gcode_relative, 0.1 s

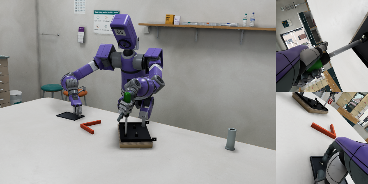R 570 -145 762, 7 7 -100, 72 69 10, 14, tips 18 24 104, 18 62 108, 6 43 74, -10 40 66. L 840 311 924, 59 73 -34, -75 65 11, 0, tips 66 -95 79, 21 -31 72, 5 -28 61, -10 -25 54. Base. Camera 2004 725 1324, -92 -31 -23, -33 94 4

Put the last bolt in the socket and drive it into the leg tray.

T1 G91 G1 X0.0 Y0.0 Z0.0 A0.0 B0.0 C0.0 S15.9
T2 G91 G1 X-0.1 Y0.0 Z4.0
